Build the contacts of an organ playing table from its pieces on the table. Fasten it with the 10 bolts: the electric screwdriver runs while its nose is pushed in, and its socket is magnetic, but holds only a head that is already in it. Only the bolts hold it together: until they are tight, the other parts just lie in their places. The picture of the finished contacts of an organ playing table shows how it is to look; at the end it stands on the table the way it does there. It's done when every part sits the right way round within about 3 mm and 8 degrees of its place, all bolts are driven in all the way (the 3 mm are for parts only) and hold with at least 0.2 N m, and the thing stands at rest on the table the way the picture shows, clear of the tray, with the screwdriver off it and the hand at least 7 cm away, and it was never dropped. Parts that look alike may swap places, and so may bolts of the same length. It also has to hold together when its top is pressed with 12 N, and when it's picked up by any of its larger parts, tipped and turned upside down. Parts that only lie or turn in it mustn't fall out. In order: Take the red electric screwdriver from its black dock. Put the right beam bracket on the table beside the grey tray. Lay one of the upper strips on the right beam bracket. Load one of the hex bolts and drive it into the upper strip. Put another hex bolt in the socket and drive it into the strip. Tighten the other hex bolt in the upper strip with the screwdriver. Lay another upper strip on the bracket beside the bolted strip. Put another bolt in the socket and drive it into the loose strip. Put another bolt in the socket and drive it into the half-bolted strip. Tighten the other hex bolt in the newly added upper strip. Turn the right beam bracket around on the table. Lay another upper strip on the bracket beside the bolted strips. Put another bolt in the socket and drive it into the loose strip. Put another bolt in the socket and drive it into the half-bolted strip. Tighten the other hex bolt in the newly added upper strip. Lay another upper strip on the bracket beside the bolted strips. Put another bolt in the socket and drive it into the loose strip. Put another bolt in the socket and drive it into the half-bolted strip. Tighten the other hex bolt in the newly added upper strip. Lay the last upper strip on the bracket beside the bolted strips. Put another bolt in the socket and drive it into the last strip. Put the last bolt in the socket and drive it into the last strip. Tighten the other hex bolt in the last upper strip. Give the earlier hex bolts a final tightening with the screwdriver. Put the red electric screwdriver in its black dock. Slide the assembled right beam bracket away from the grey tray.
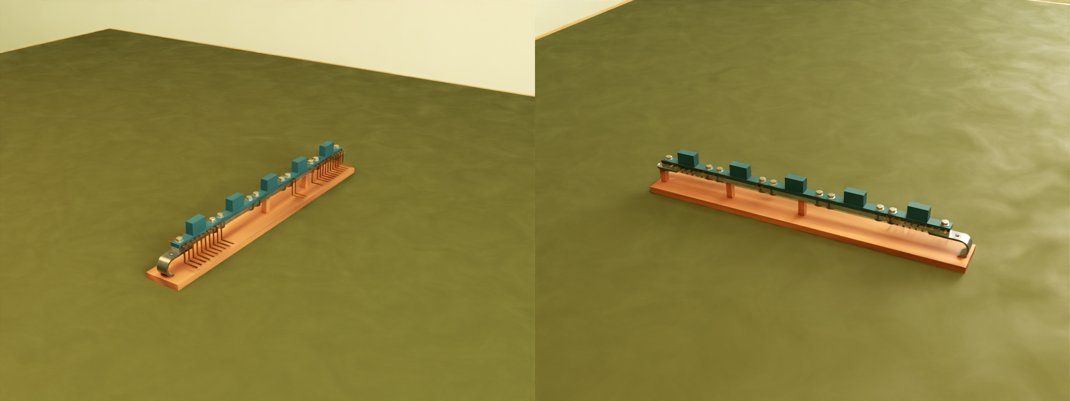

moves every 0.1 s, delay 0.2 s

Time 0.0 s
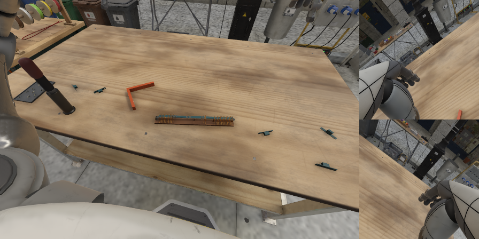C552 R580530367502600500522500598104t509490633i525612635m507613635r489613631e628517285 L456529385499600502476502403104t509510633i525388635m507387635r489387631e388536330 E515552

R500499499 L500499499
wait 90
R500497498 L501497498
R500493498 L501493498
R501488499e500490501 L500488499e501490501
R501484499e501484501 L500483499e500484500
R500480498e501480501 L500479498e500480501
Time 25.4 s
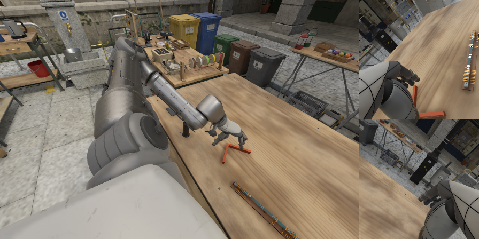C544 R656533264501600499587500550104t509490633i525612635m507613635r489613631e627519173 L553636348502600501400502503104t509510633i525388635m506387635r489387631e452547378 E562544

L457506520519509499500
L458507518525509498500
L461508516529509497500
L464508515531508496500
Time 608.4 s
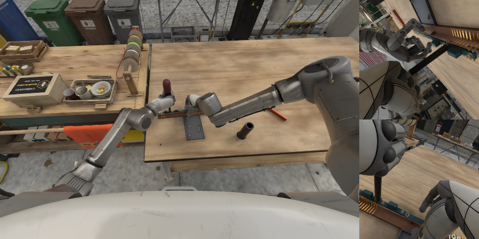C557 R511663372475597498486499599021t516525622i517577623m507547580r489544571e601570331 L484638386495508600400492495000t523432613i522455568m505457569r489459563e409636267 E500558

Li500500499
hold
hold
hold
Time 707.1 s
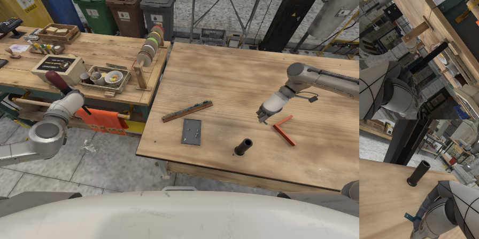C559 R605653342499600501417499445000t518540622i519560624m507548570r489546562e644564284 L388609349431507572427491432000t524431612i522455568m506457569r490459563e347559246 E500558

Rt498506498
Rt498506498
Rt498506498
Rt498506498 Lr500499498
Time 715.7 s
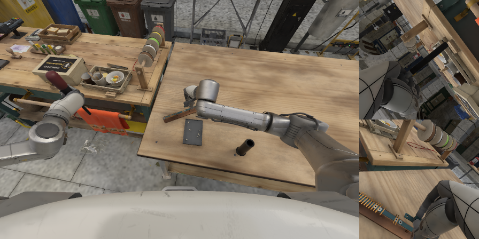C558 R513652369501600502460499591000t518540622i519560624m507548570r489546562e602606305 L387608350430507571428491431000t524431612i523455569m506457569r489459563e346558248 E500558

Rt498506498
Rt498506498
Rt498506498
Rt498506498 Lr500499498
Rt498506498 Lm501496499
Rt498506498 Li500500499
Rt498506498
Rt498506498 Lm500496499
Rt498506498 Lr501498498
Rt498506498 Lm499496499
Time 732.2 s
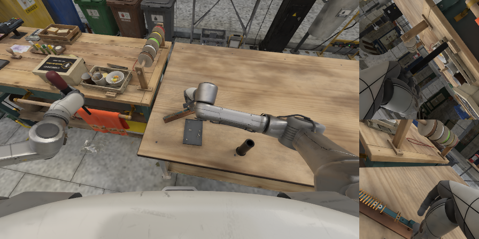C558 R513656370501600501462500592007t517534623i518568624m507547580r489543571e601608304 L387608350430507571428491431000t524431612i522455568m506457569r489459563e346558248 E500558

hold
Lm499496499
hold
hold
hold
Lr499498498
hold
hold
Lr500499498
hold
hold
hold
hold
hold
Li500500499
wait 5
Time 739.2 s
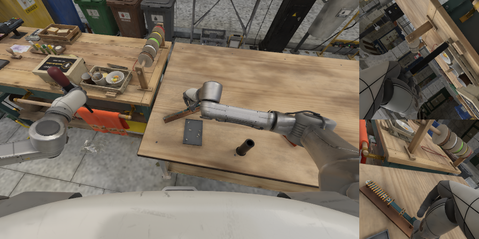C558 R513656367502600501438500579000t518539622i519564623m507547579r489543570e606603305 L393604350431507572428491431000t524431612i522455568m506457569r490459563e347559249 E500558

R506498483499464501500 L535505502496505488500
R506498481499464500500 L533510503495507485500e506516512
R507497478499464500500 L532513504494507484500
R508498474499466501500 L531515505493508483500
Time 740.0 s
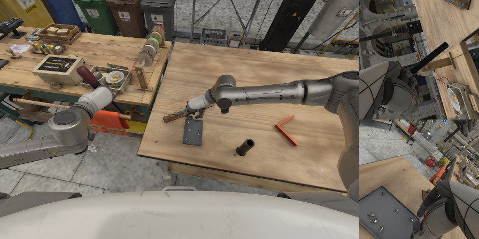C559 R519655348499600503400500491002t517537622i519564624m507547580r489543571e617572316 L423613354452541578418511444000t524431612i522455568m506457569r490459563e351575258 E500558

R509509471 L528520505491508485500e507512510
R505508482 L528521505491508485500
L527522505490507485500
R501500497 L527522505490507486500
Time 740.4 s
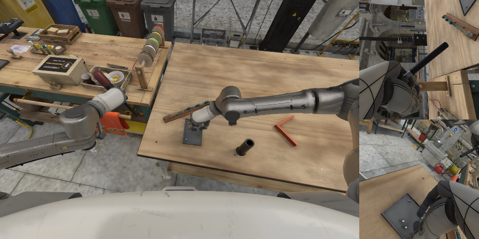C559 R524660331499600502401499484002t517537622i519564624m507547580r489543571e623573307 L437624354473559576416523451000t524431612i522455568m506457569r489459563e355583260 E500558

L527522504490508486500
L527522503489508486500
L526522503489507487500r500498499
L525522503488507487500
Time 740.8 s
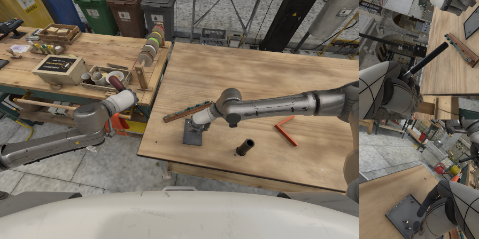C559 R525660329499600501401499484002t517537622i519564624m507547580r489543571e624574305 L450634356494574567417534456000t524431612i522455568m506457569r489460563e359590263 E500558

L523522503488508487500
L519520502489507489500r501499498
L513514500491505492500
L508508499494503495500
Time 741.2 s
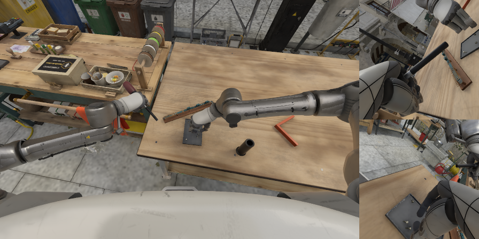C559 R525660329499600501401499484002t517537622i519564624m507547580r489543571e624574305 L462644357516583553419542458000t524431612i522455568m506457569r489459564e364595269 E500558

L503503499
hold
L500499499500500500500
L500498499r499499498
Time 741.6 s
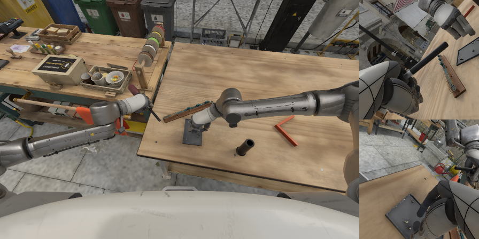C559 R525660329499600501401499484002t517537622i519564624m507547580r489543571e624574305 L465648356523586547421544458000t524431612i522455568m506457569r490459563e365596272 E500558

hold
hold
hold
hold
hold
Lr500498497
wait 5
Li499500500
hold
hold
hold
Li500500499
Lr500499498
hold
hold
Li501500499
hold
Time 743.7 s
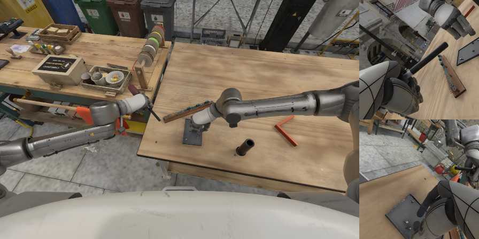C559 R525660329499600501401499484002t517537622i519564624m507547580r489543571e624574305 L465648356523586546421544458000t524431612i522455568m506457569r489459563e365596272 E500558

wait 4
Li499501500
hold
Lm499496498
hold
hold
Li500500499m500496498
hold
hold
Lr500498498
hold
hold
R501500499
R501502498
R500505497 Lm501496499
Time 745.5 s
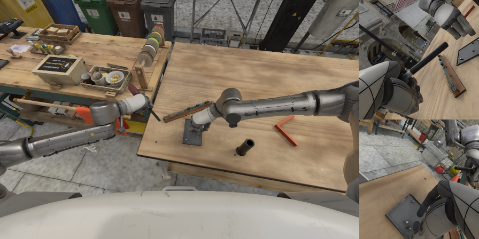C559 R525660329499600501401499484002t517537622i519564624m507547580r489543571e624574305 L465648356523586546421544458000t524431612i522455568m506457569r489459563e365596272 E500558

R500508495 Li500501499
R500510493
R500511493
R500511494501499500500
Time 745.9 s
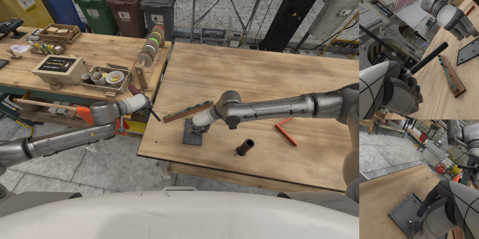C559 R525663328499600501401499484002t517537622i519564624m507547580r489543571e624576305 L465648356523586546421544458000t524431612i522455568m506457569r489459563e365596272 E500558

R500509495
R500506497 Lm499496499
R500504498
R500503499 Lr499499498
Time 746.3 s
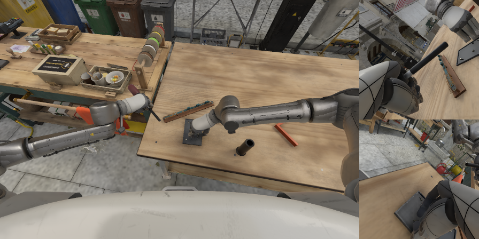C559 R525668326499600502401500483002t517537622i519564624m507547580r489543571e623579304 L465648356523586546421544458000t524431612i522455568m506457569r489459563e365596272 E500558

R500502499
R501502499
hold
R501501499
Li499500499
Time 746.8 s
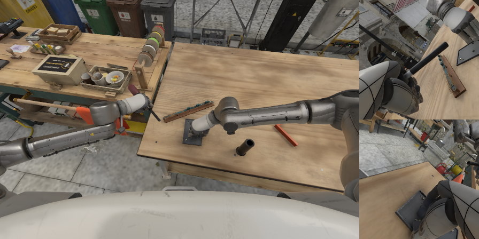C559 R525669326499600502401500483002t518538622i519564624m507547580r489543571e623580303 L465648357523585547421544458000t524431612i522455568m506457569r489459563e365596272 E500558

hold
Lr500499498
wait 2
Rt500501501i500498500 Lr501498498
Rt500504500i500495500
Rt501504500 Li500501499
R501500499t501505500i501495500 Lm501496498
Rt501505500i501495500 Lr500499498
hold
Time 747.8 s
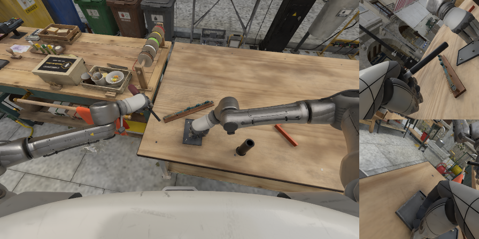C559 R524669326499600502401500484000t518541622i519560624m507547580r489543571e623580304 L465648357523586546421544458000t524431612i522455568m506457569r490459563e366596272 E500558

Rt500503499i500497499 Li500500499
Rt501506497i501494497m500500497r500500497 Lr499499498
Rt501506497 Lm499496499
R500498499m500500496r500500497
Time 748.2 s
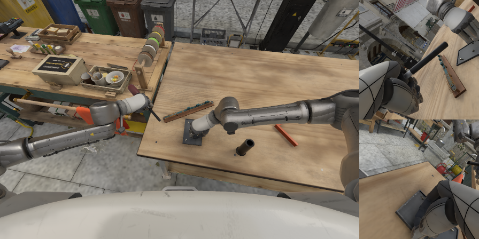C559 R525669326499600502401500484000t519545622i520557624m507547580r489543571e623580303 L465648357523586546421544458000t524431612i522455568m507457569r490459563e365596272 E500558

R500497499m500500497r500500497
R500495499m500500497r500500497
R500494499m500500497r500500497
R500493499m500500497r500501497 Lr500498498
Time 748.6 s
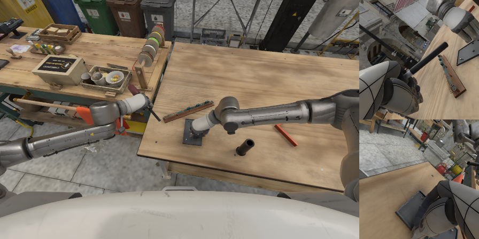C559 R525669326499600502401500484000t519545622i520556623m507547575r489543567e623580303 L465648356523586546421544458000t524431612i522455568m506457569r489460563e365596272 E500558

R500493499m500500497r500501497
R500494499m500500497r500501497
R500496499m500500497
Rt501507497m500501497r500501498
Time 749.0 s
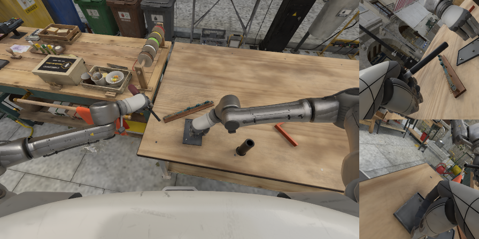C559 R525666326499600502401500484000t519545622i520556623m507547572r489544563e624579304 L465648356523586546421544458000t524431612i522455568m506457569r489459563e365596272 E500558

Rt501507497
Rt501507497m500501498r500501499
Rt501507497r500501499
Rt501507497 Li501501500
Rt501507497
Rt501507497
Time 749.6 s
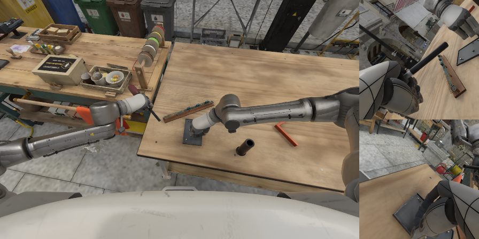C559 R525666326499600502401500484000t519545622i520556623m507548567r489546560e624578304 L465648356523586546421544458000t524431612i522455568m506457569r489459563e365596272 E500558

Rt501507497
Rt501507497
Li499501499
hold
R500496498 L502499499r500499497
R500489498500497500500 L507500500501500501500
R498479498500491500500 L514501502m501496499
R495467497500483500500 L523503504
R491459498500476500500 L532505505i499500499
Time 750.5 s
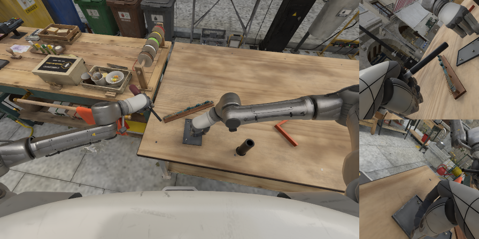C559 R524662326499600502402500480000t519545622i520556623m507548567r489546560e624577304 L467649357523585547420544458000t524431612i522455568m506457569r489460563e366597273 E500558

R487460501499471499500 L536506504e524515521
R485465502499472499500 L537507503500500501500r500498498
R486475503499479500500 L537507501i500500499m499496499
R489485503499487500500 L537507498
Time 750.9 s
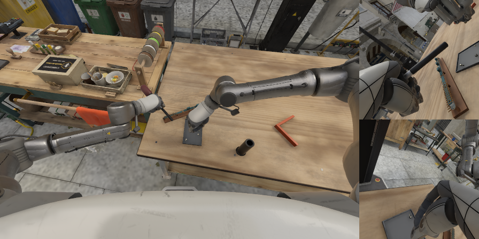C559 R520647326499600502416500446000t519545622i520556623m507548567r489546560e618563314 L481652359522585547420544458000t524431612i522455568m507457569r489460563e375603279 E500558

L533506495
L527505493
R500499499 L518503492
R500499499 L510502492
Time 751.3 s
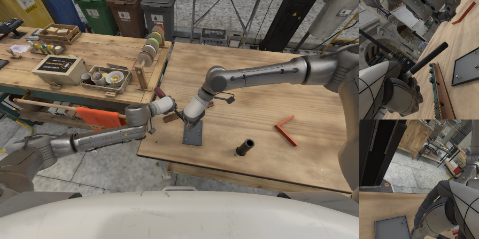C559 R516642327498600501425500434000t519545622i520556623m507548567r489546560e611559319 L496656359522586547420543458000t524431612i522455568m506457569r490459563e386611284 E500558

L505501495r499498498
L502499497
L501498498
hold
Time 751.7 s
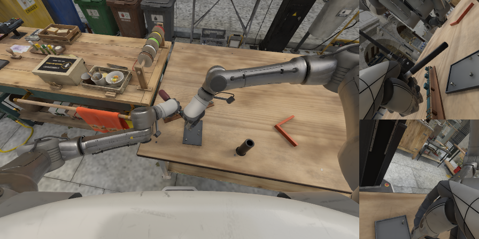C559 R516642327498600501425500434000t519545622i520556623m507548567r489546560e611559320 L500657356522586547420543458000t524431612i522455568m506457569r489459563e390615284 E500558

hold
hold
Lr500499498
hold
Li501501499m500496498
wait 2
Lr501499498
hold
Li499500500
hold
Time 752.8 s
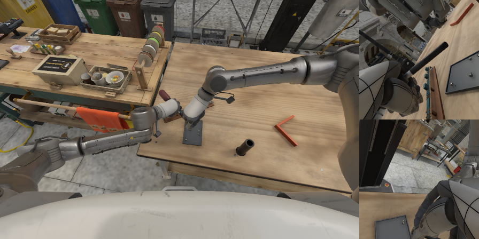C559 R516642327498600501425500434000t519545622i520556623m507548567r489546560e611559320 L500657356522586547420543458000t524431612i523455568m506457569r489459563e390615284 E500558

hold
R501501499 Lr499498498
R502504499
R503508500 Li500501499
R503512500
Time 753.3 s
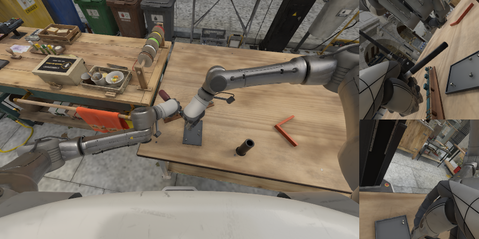C559 R516642327498600501425500434000t519545622i520556623m507548567r489546560e611559320 L500657356522586547420543458000t524431612i522455569m506457569r490459563e390615284 E500558

R502513501
R500511502 Lm500495499
R499508501
R499504500e496501502
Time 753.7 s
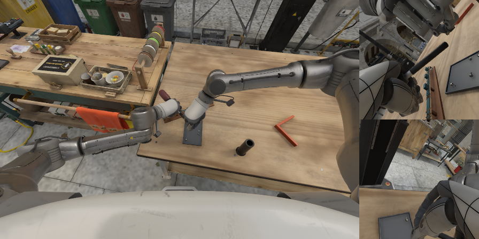C559 R518647328498600501425499434000t519545622i520556623m507548567r489546560e611563319 L500657356522586547420543458000t524431612i522455568m506457569r489459563e390615284 E500558

R500501500
R500500499
hold
hold
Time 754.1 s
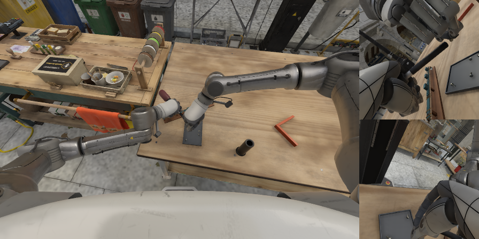C559 R517650329498600501425500434000t519545622i520556623m507548567r489546560e609564319 L500657356522586547420544458000t524431612i522455568m506456569r489459563e390615284 E500558

Li499500499
hold
hold
hold
Lm500496498r500499498
hold
hold
Li500500499
hold
hold
hold
Li500501499
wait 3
Li500500499
hold
Ri500495498
hold
hold
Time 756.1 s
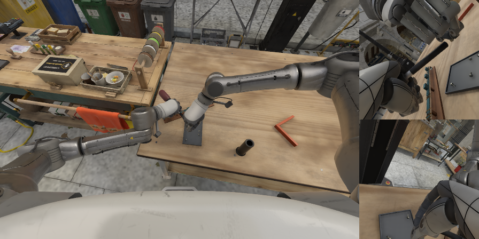C559 R517650329498600501425500434000t519545622i520556623m507548567r489546560e609564319 L500657356522586547420543458000t524431612i522455568m506457569r489459563e390615284 E500558

hold
Lr500499497
R500499500500503501500
R499498501500509503500
R498498502500513504500 Lm499496499
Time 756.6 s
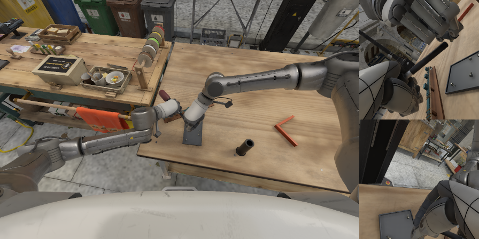C559 R517650329498600501425500434000t519545622i520556624m507548567r489546560e609564319 L500657356522586547420543458000t524431612i522455568m506457569r489459563e390615284 E500558

R497498502498514503500
R497498502497511501500
R497498502 Lr500498498
Lm500496499
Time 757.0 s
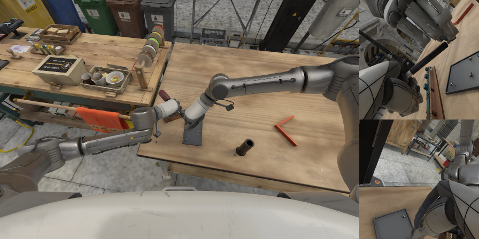C559 R516649330495600500415495447000t519545622i520556624m507548567r489546560e613565317 L500657356522586547420544458000t524431612i522455568m505457569r489460563e390615284 E500558

R498499500 Li500501500
hold
R499497499
R499497499
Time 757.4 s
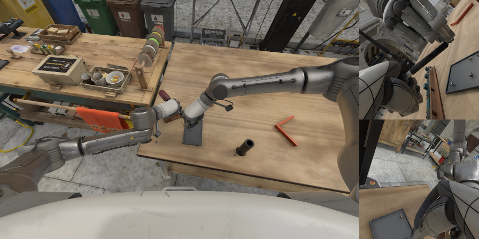C559 R515649331495600499413495451000t519545622i520556624m507548567r489546560e613565317 L500657356522586547420543458000t524431612i522455568m505457569r489459563e390615284 E500558

R498499499t501507497
Rt501507497
R499498499501499500500t501507497 Lm501496499r500499498
R499498499502496500500t501507497 Li500500499
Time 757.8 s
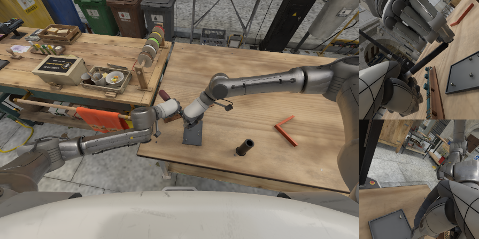C559 R515649331494600499413495451000t519545622i520556624m507548567r489546560e613565317 L500657356522586546420544458000t524431612i522455569m505457569r489459563e390615284 E500558

R499498499503491500500t501507497
R499499499504487500500t501507497
R499499500505485499500t501507497e489497508
R499499500504488499500t501507497
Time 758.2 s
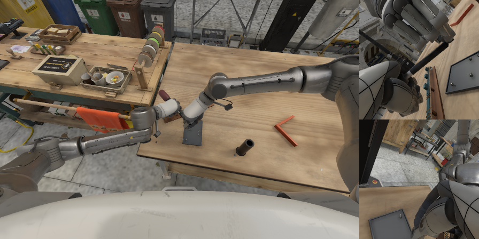C559 R515649331495600501416496445000t519545623i520556624m507548567r489546560e612565318 L500657356523586546420544458000t524431612i522455568m506457569r489459563e390615284 E500558

R499499501503493499500t501507497
R499499501t501507497 Lm499496499
R498498501499501500500
R497498502499503500500 L501499498r499498499
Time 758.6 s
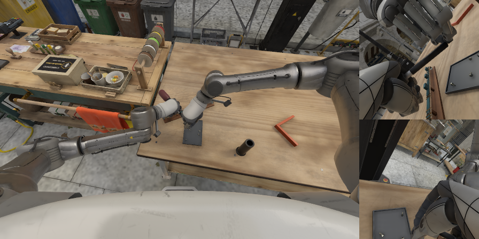C559 R515648331495600506427500432000t519545623i520556624m507548567r489546560e609564320 L500657356523586546420544458000t524431612i522455568m506457569r489459563e390615284 E500558

R497498503t501507497
R497498502t501507497
R497497502t501507497
R497497502
